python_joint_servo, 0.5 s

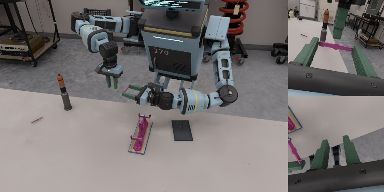R joints 135 45 -109 113 -80 80 65, 461 -199 203, 0 1 -100, 1 -100 -1, 28. L joints 75 25 -70 96 141 -26 94, 464 -107 199, 0 -100 4, -100 0 -1, 66. Torso joints 413. Base. Camera 1295 330 861, -74 -31 -60, -38 92 0
right.servo_j([2.348, 0.783, -1.894, 1.977, -1.394, 1.397, 1.130])
right.gripper.move(0.028)
left.servo_j([1.316, 0.428, -1.224, 1.678, 2.456, -0.457, 1.642])
left.gripper.move(0.066)
torso.move(0.413)
base.move(0.000, 0.000, 0.000)

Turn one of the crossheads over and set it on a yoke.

right.servo_j([2.347, 0.785, -1.895, 1.978, -1.395, 1.396, 1.129])
left.servo_j([1.317, 0.427, -1.225, 1.678, 2.455, -0.456, 1.643])
left.gripper.move(0.056)
base.move(0.010, -0.055, 0.047)
